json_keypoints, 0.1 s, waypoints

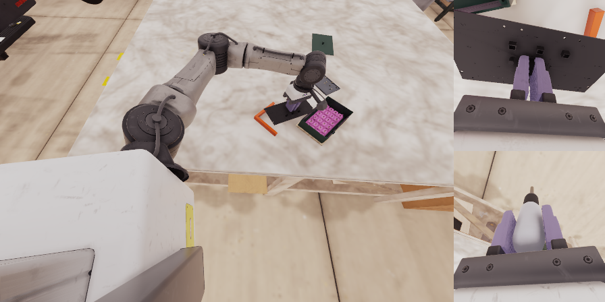R 502 -302 1104, 10 -20 -98, -88 -47 1, 34. L 494 466 847, -1 -1 -100, -97 -25 1, 7. Base. Camera 167 60 1347, 5 42 -91, 99 -12 0
{"right": {"points": [490.6, -278.7, 1221.3, 526.3, -289.3, 1104.0, 478.3, -314.9, 1104.4]}, "left": {"points": [494.9, 467.8, 967.2, 480.6, 463.1, 847.4, 506.5, 469.8, 847.0]}, "base": [0.0, 0.0, 0.000]}

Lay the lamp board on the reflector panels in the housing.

{"right": {"points": [490.2, -279.3, 1222.9, 516.7, -294.8, 1105.7, 487.2, -310.6, 1105.8]}, "left": {"points": [541.6, 446.6, 966.2, 528.9, 442.3, 846.4, 552.7, 448.8, 846.1]}, "base": [-0.1, -0.2, 0.000]}
